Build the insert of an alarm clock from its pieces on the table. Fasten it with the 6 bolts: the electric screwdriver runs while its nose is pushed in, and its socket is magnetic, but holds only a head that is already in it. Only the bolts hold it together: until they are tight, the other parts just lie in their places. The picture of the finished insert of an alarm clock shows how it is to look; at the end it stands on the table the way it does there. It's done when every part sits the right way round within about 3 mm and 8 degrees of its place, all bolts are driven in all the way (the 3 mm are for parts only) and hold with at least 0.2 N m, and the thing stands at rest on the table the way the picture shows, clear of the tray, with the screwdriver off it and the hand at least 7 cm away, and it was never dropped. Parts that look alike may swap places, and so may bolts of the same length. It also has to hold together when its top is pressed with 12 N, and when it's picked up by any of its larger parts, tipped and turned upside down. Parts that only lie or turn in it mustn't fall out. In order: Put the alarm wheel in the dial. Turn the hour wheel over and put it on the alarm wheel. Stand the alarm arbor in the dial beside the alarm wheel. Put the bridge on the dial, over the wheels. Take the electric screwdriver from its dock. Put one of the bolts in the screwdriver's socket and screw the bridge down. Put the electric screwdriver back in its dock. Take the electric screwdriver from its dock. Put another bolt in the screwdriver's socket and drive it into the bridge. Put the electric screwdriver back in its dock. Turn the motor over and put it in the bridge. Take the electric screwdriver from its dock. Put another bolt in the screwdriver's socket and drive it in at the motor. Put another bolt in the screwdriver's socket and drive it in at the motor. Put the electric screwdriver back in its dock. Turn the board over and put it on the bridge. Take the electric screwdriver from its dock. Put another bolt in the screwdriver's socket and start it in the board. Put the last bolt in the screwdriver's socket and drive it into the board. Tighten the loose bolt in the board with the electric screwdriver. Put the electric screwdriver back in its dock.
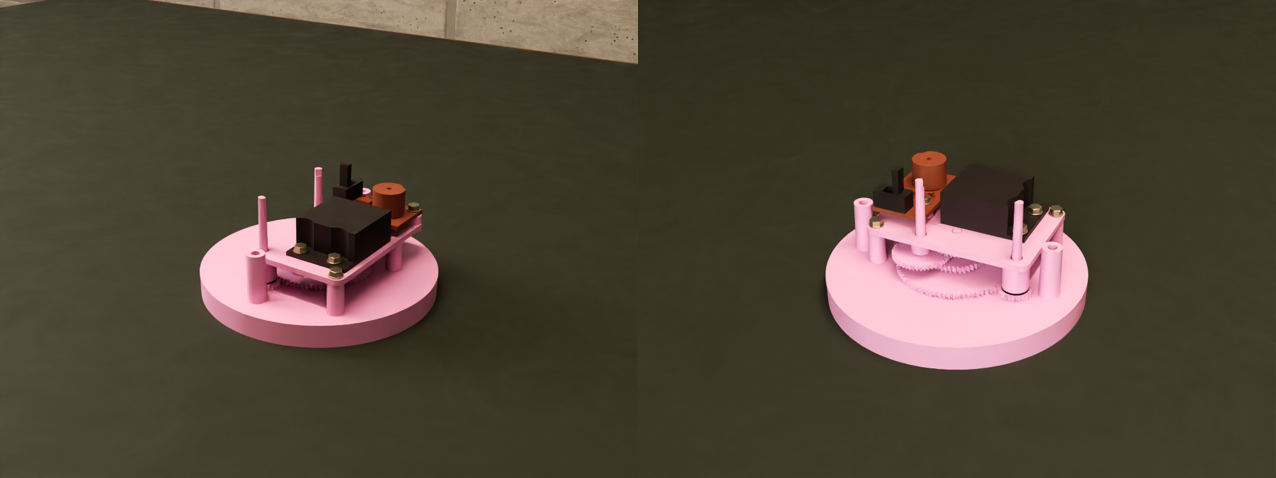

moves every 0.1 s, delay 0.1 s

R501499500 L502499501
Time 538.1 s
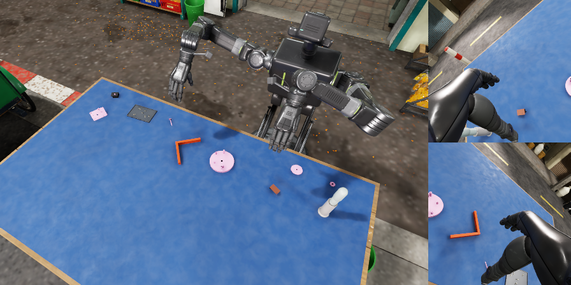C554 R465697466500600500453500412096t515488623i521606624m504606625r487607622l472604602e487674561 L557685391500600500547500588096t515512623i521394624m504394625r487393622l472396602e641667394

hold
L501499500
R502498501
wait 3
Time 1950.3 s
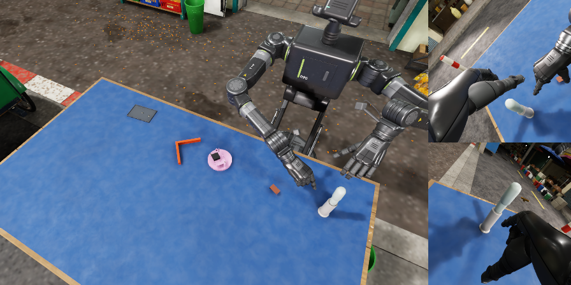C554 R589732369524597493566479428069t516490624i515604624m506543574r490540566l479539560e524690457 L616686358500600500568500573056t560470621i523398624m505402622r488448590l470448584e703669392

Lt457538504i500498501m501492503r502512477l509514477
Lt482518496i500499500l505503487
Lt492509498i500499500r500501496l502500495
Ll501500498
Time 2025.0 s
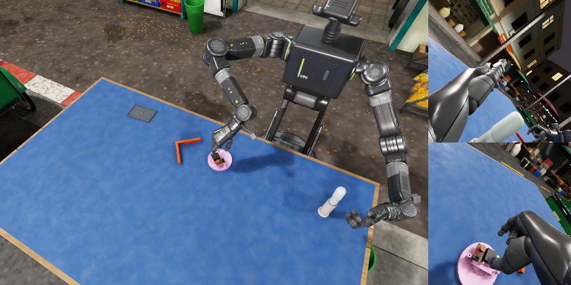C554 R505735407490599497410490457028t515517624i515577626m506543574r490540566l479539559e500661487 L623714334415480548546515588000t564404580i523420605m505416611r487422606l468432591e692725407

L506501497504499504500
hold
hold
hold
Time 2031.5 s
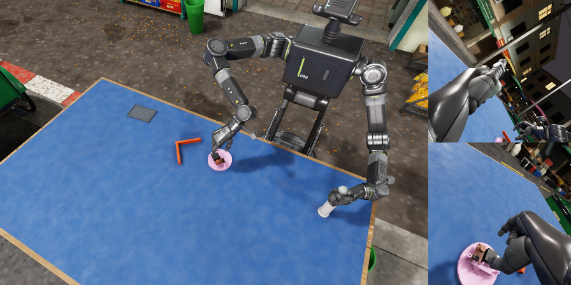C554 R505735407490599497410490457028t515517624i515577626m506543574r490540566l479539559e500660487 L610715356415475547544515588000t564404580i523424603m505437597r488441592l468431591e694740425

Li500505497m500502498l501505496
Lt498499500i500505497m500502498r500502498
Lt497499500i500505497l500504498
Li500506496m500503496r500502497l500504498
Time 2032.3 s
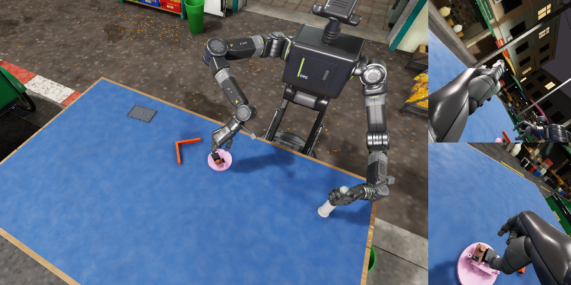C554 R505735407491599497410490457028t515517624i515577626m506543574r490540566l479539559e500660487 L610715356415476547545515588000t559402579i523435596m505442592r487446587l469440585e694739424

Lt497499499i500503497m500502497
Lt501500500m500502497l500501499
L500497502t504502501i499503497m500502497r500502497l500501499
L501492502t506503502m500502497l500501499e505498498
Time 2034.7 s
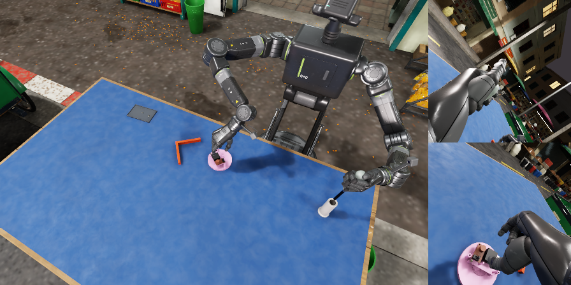C554 R505735407490599497410490457028t515517624i515577626m506543574r490540566l479539559e500661487 L607681354414479546545512589000t565405579i522446589m505454584r489456580l470446578e703724411

Lm500501496l500501499
Li500502497r500501497l500501499
Lm500501496
Lr500501496l500501499
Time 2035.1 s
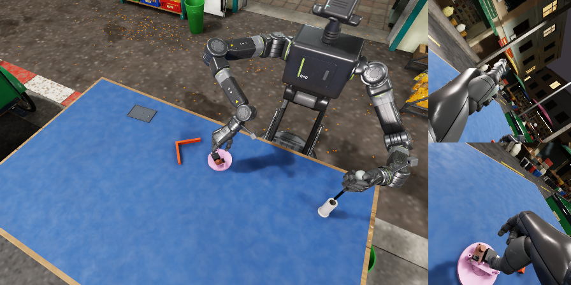C554 R505735407490599497410490457028t515517624i515577626m506543574r490540566l479539559e500661487 L607681354414479546545512589000t565405579i522447589m505454584r489457580l470448578e703724411

Li500502496m500501496
Ll500501499
Lr500501496
Li500502496m500501496l500501499
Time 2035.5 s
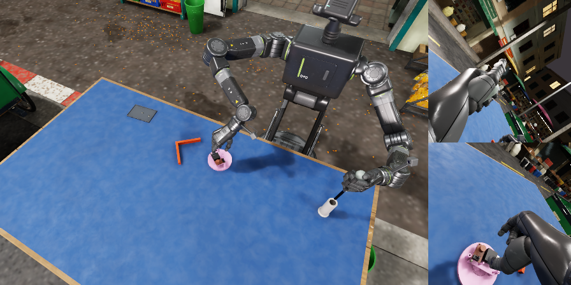C554 R505735407490599497410490457028t515517624i515577626m506543574r490540566l479539559e500661487 L607681354414479546545512589000t565405579i522447588m505455583r489458579l470449577e703724411

hold
hold
Li500502496m500501495l500501499
hold
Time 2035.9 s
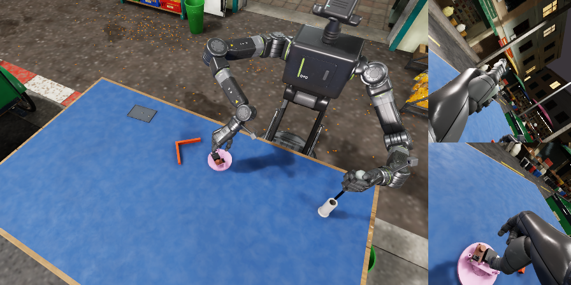C554 R505735407490599497410490457028t515517624i515577626m506543574r490540566l479539559e500661487 L607681354414479546545512589000t565405579i522448588m505456583r489459579l470449577e703724411

hold
Li500502496r500501496
Ll501501499
Lm500501495
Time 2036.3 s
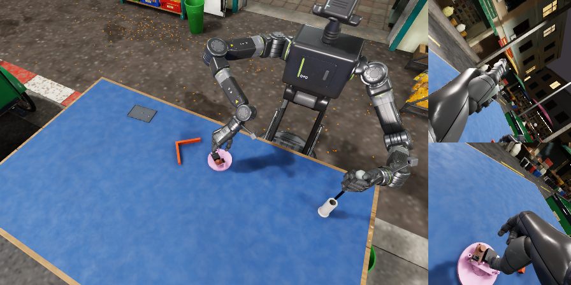C554 R505735407490599497410490457028t515517624i515577626m506543574r490540566l479539559e500661487 L607681354414479546545512589000t565405579i522449588m505456582r489459578l470450577e703724411

hold
Li500502496r500500496
Lm500501495l500501499
Lr500500496
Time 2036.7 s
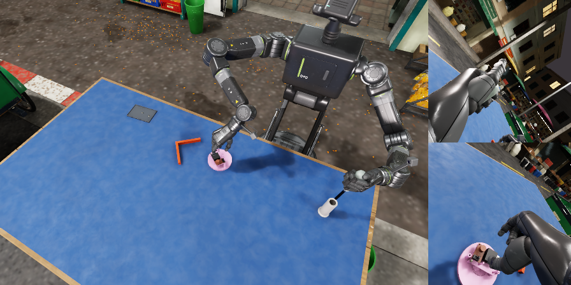C554 R505735407490599497410490457028t515517624i515577626m506543574r490540566l479539559e500661487 L607681354414479546545512589000t565405579i522450588m505457582r489460578l471451577e703724411

hold
Li500502496r500500496l500501498
hold
hold
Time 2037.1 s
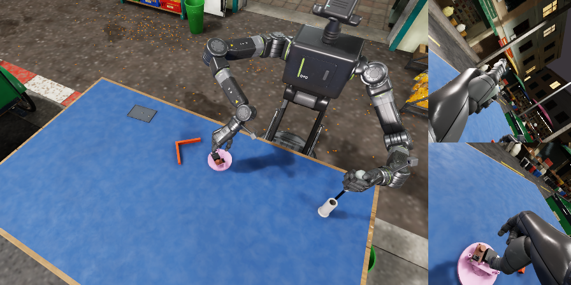C554 R505735407490599497410490457028t515517624i515577626m506543574r490540566l479539559e500661487 L607681354414479546545512589000t565405579i522450587m505458581r489461577l471452576e703724411

Lr500500496
Li500502495m500500495
hold
hold
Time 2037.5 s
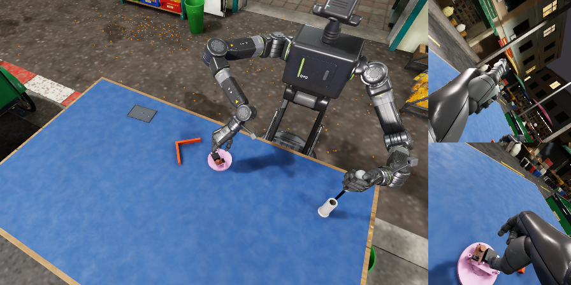C554 R505735407490599497410490457028t515517624i515577626m506543574r490540566l479539559e500661487 L607681354414479546545512589000t565405579i522451587m505458581r489461577l471452576e703724411

Lm500500495r500500496l500501499
hold
hold
Lm500500495
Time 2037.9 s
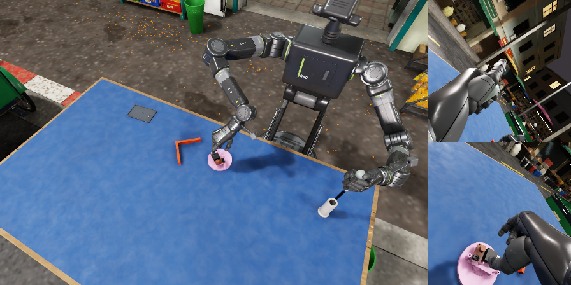C554 R505735407490599497410490457028t515517624i515577626m506543574r490540566l479539559e500661487 L607681354414479546545512589000t565405579i522451587m505459581r489462576l471452576e703724411

Lr500500496l500501498
B500496500
Lm500500495 B499488501
Lr500500495 B498478501
B497468501
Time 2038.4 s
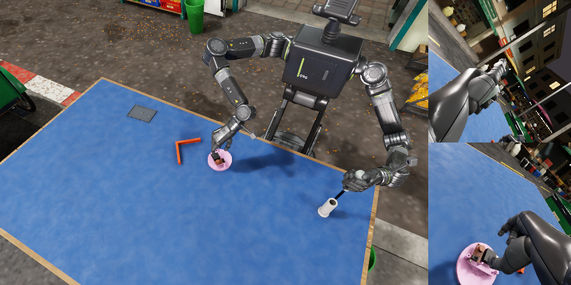C554 R503734408490599497410490457028t515517624i515577626m506543574r490540566l479539559e495661490 L605682355414478546544511589000t565405579i522451587m505459581r489462576l471453575e699724414

Lm500500495 B496460502
B495453502
B494446502
B494441503
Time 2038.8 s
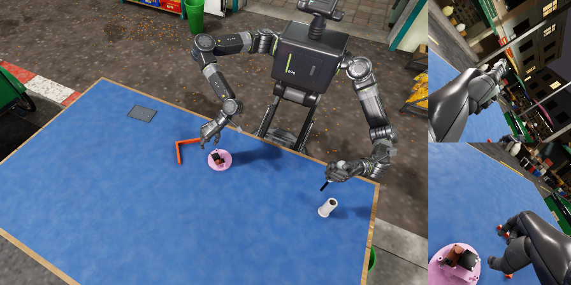C554 R487735419490599497410490457028t515517624i515577626m506543574r490540566l479539559e479661501 L590681366414479546544512589000t565405579i522452587m505459580r489463576l471453575e683724426

B494437503
B494434503
B494434503
B493433503
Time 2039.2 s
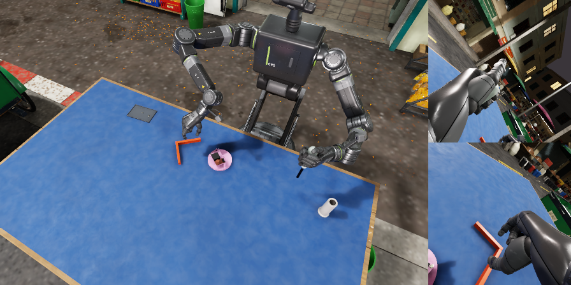C554 R462735436491599497411490456028t515517624i515577626m506543574r490540566l479539559e455661515 L565681384413479545543512590000t565405579i522452587m505459580r489463576l471453575e659724443

B493435503
B494437503
B495443503
B495447503
